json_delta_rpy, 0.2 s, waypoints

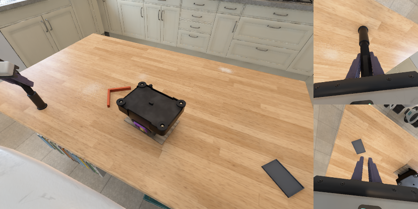R 406 -288 288, 24 9 -97, -34 94 0, 16. L 383 817 146, 44 24 -86, -48 88 0, 28. Base. Head 25 47. Camera 143 34 594, 62 29 -73, 42 -91 0

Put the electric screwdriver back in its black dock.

{"right": {"position": {"x": -0.3, "y": 0.0, "z": 0.2}}, "left": {"grip": 0.49}}
